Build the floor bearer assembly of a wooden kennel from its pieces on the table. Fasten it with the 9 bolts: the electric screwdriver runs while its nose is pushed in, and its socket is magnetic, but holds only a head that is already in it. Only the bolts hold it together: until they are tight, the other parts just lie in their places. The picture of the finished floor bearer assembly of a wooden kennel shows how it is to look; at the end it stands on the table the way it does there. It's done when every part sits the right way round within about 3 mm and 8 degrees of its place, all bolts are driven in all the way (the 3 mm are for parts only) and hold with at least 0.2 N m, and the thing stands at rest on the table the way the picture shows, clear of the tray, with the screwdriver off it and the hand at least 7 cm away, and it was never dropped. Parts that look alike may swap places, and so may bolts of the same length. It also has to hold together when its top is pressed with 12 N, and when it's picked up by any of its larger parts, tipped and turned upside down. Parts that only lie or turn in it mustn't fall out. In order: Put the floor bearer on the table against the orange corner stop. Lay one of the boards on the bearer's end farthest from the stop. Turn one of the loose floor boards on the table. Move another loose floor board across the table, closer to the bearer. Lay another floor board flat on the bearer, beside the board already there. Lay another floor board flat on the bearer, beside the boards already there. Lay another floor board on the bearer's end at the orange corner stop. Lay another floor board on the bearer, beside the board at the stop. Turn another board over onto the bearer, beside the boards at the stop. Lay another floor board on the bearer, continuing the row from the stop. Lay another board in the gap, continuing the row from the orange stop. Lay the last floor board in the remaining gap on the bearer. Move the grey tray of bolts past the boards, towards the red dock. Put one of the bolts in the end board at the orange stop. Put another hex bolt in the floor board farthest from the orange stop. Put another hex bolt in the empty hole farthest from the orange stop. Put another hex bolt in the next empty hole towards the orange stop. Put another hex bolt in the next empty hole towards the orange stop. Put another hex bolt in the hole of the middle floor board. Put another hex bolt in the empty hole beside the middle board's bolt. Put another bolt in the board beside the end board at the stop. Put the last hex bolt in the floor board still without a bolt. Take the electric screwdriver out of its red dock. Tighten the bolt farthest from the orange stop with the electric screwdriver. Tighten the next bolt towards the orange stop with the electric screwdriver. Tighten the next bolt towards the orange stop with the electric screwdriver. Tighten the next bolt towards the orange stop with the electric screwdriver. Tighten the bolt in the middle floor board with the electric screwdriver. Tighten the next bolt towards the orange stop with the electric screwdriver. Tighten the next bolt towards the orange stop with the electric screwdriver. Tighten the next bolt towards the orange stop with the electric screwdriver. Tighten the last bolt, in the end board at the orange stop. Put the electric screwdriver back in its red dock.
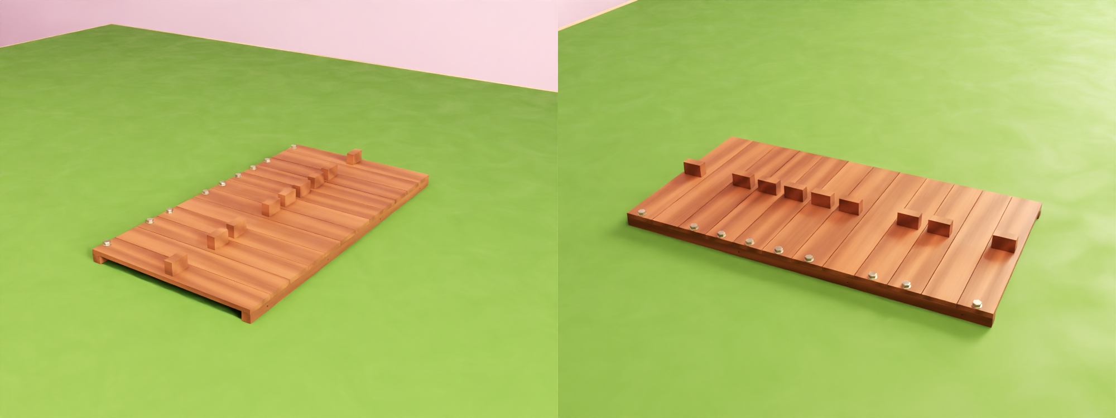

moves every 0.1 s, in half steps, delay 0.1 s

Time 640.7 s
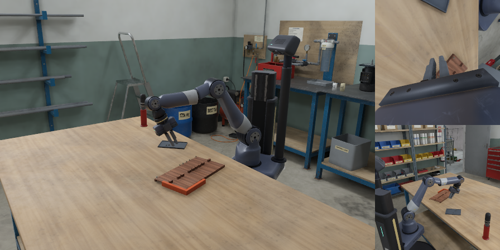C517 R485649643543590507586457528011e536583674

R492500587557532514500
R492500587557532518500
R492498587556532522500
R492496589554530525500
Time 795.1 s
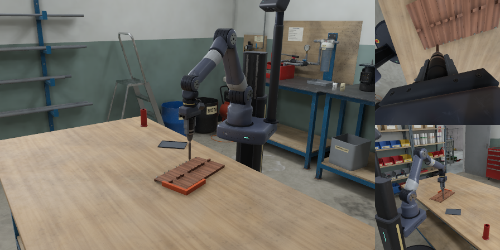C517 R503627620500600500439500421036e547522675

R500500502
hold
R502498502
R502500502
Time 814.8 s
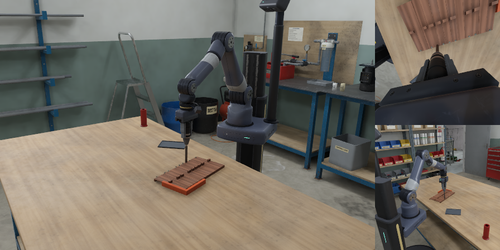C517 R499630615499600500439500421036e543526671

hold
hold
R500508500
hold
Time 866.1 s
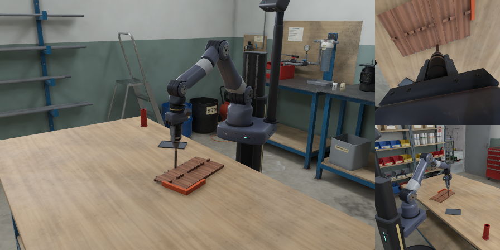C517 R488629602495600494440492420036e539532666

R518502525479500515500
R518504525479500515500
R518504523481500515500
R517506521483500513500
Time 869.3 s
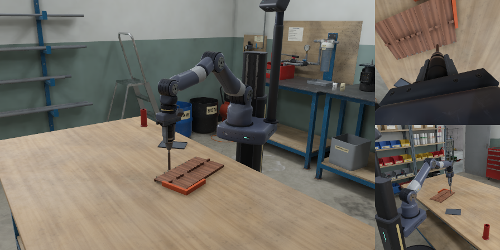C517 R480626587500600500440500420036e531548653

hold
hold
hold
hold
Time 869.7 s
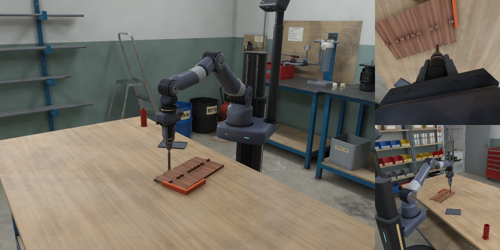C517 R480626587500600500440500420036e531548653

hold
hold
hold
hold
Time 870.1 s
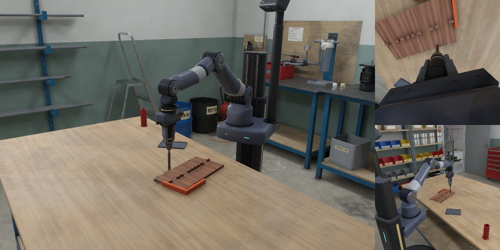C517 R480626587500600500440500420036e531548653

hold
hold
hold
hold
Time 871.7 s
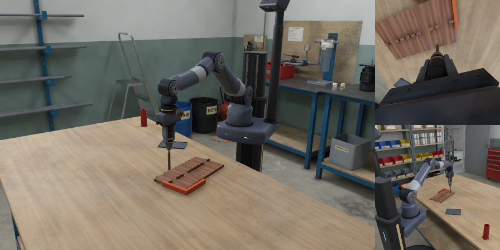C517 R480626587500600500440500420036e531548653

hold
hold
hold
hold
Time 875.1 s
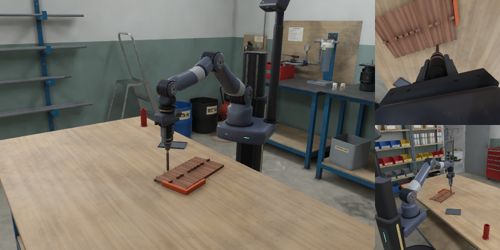C517 R478627589499600501440500420036e530548654

R500500504
R500500504
hold
R502500502
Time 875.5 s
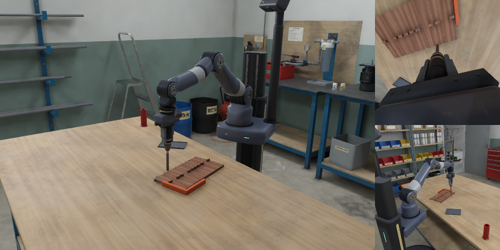C517 R478627589499600500440500420036e530548654

hold
R500502502
hold
R502500504
R502502504
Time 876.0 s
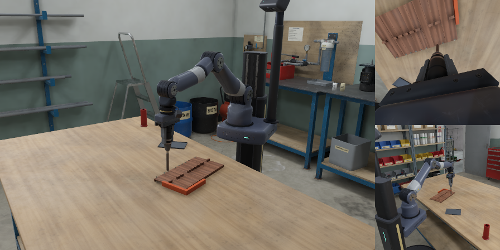C517 R478627589499600500440500420036e530548654

hold
R502502502
hold
hold
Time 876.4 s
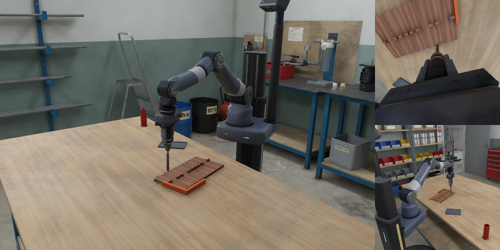C517 R479628589499600500440500420036e530548654

R500504502
R500506502
R500508502
R500510502
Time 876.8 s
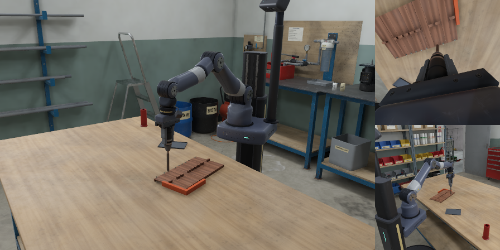C517 R479628589499600500440500420036e530549653

R500510502
R500510504500500500500
R500508502
hold
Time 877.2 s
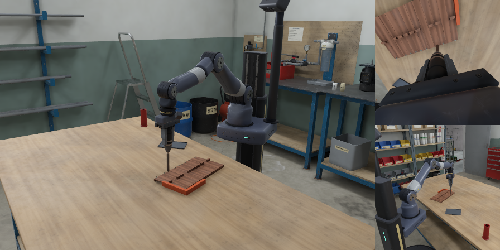C517 R479629589499600500440500420036e530549653

R500508502
hold
hold
hold
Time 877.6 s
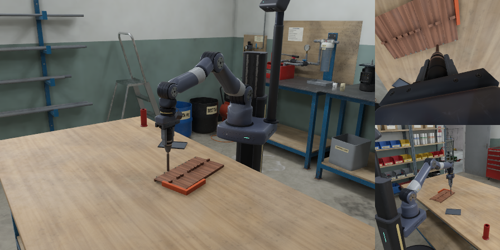C517 R479629589499600500440500420036e530549654

hold
R500508502
hold
R500508500
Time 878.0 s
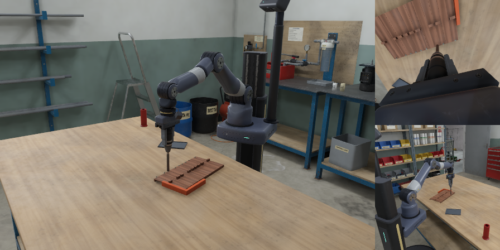C517 R479629589499600500440500420036e530549653

hold
R500508502
R498508502
R498508502
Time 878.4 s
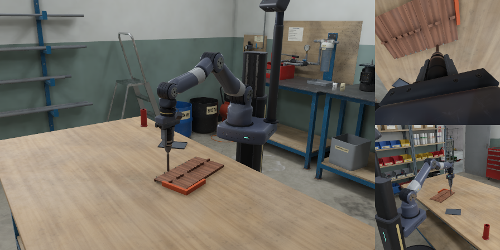C517 R479629589499600500440500420036e530549653

hold
R500508502
hold
R500508502
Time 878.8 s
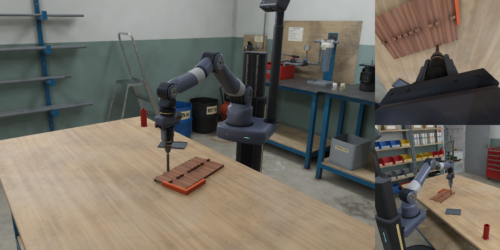C517 R479630589499600500440500420036e530549653

hold
R500508502
hold
hold
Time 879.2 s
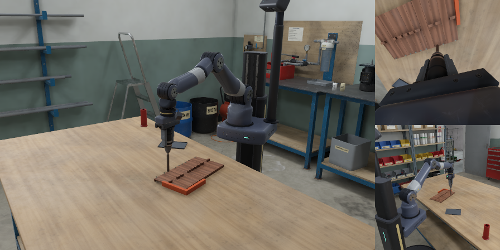C517 R479630589499600500440500420036e530549653

R500508500
R500510502
hold
hold
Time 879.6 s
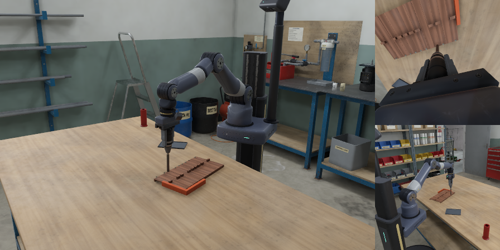C517 R479630589499600500440500420036e530549653

hold
R500510502
hold
hold
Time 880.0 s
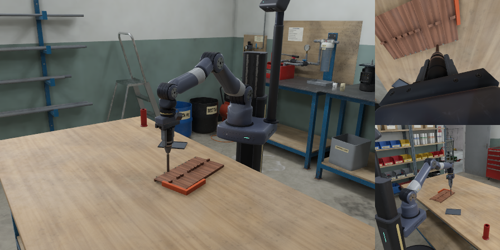C517 R479630589499600500440500420036e530549653

hold
hold
hold
hold
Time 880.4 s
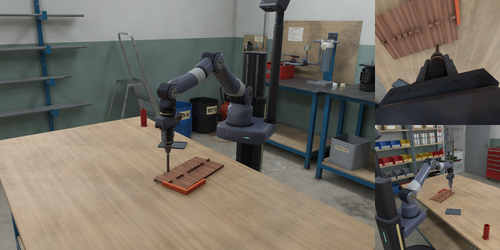C517 R479630589499600500440500420036e530549653

hold
hold
hold
R500508502500500500500
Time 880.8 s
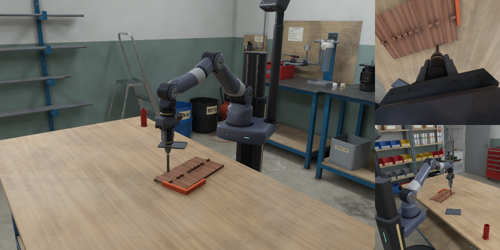C517 R479630589499600500440500420036e530549653

hold
hold
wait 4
R502504502
R502498502
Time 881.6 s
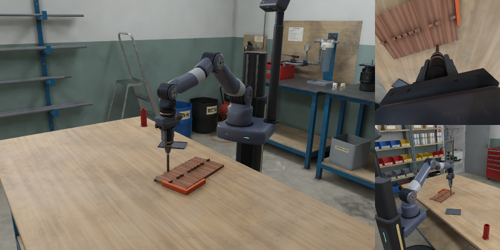C517 R479630589499600500440500420036e530549653

R504496504498500502500
R507498510494500504500
R509498515488500507500
R513500519485500509500
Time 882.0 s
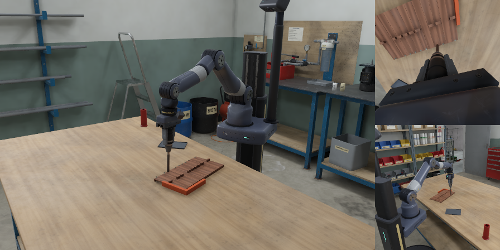C517 R480629591496600495440494420036e532543657

R518500523483500513500
R520500525481500515500
R518504525481500513500
R516504523483500511500
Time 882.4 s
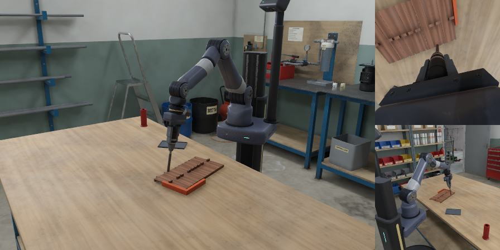C517 R484630596484597480442475423036e539532665

R515504521483500511500
R515504517487500511500
R511502513491500509500
R507500512492500505500
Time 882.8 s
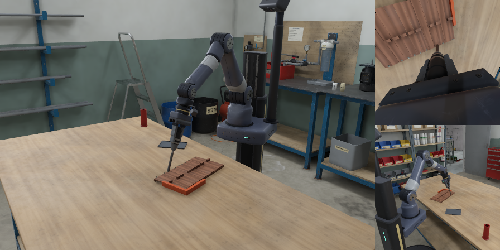C517 R487631599476592470445461426036e543527670

hold
R502494504
R500490500502500500500
R496486494506500498500
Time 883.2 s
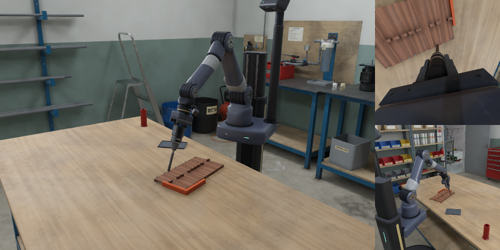C517 R487631600475592469445460427036e543526671

R487482481513500489500
R480480469521500483500
R475480462523500482500
R473484458521500485500
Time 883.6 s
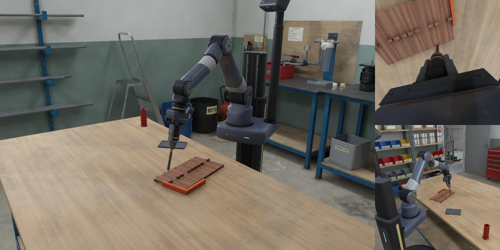C517 R483627594486597482442477422035e538533664

R475488460519500485500
R478490463517500487500
R480494469513500489500
R482496473509500491500
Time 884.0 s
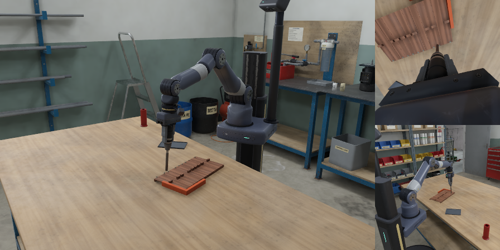C517 R478626585496600496440495420036e530548653

R489496481508500493500
R495494488
R500496494502500500500
R500496500
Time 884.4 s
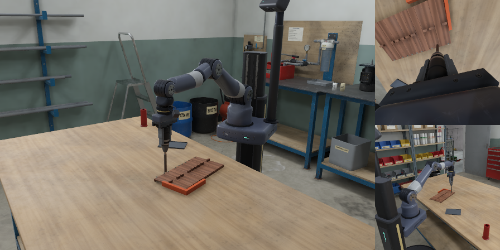C517 R476625582499600500440500420036e528557649

hold
hold
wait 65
R498498504
R496498506
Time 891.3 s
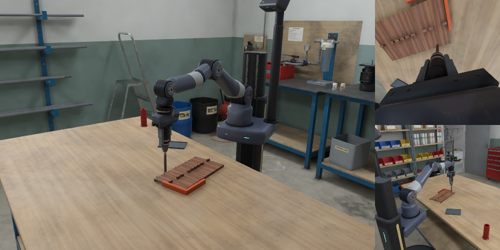C517 R476626582499600500440500420036e528557649

R495500508
R497500508
R499500508
R498500506
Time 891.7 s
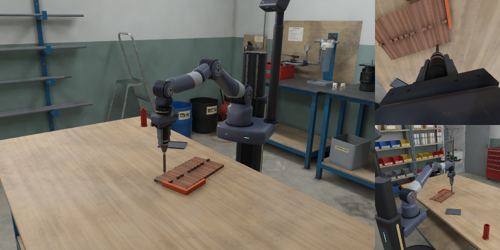C517 R475626583500600500440500420036e527556650

R498502504
R500502502
hold
R502500502
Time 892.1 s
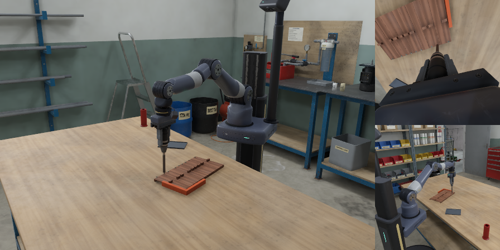C517 R475627584499600500440500420036e527556650

hold
hold
R502500502
R502502502
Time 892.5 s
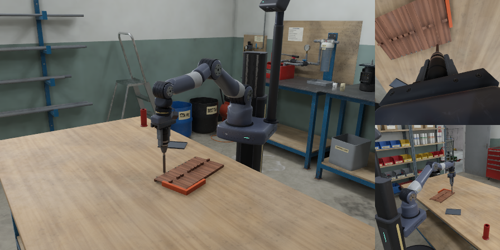C517 R475627584499600500440500420036e527556650

R502504502
hold
hold
R500504502
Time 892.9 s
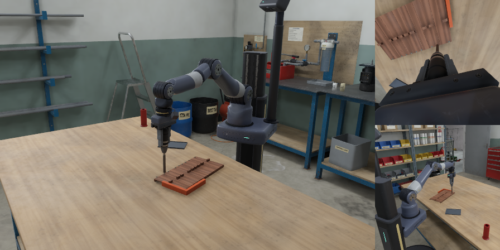C517 R475628584499600500440500420036e527556650

R500506502
hold
R500508502
R500510500
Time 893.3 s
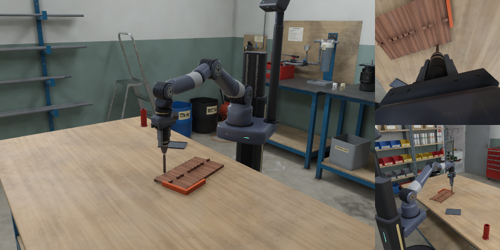C517 R475628584500600501440500420036e527556650

R500510500
R500508502
R500510502
hold
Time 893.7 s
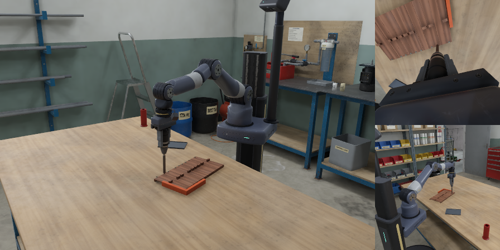C517 R475629584499600500440500420036e527557650

hold
hold
R500508502
hold
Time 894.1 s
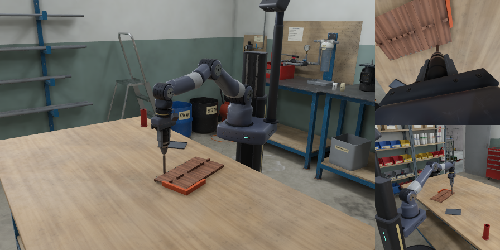C517 R475629584499600500440500420036e527557650

R500510502
hold
hold
hold
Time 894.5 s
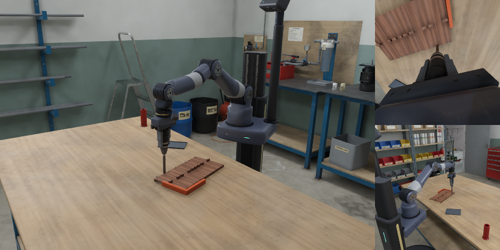C517 R475629584499600500440500420036e527557650

hold
hold
hold
R502510502
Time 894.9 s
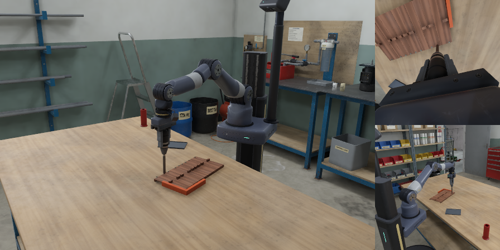C517 R475629584499600500440500420036e527557650

hold
hold
hold
R500508502
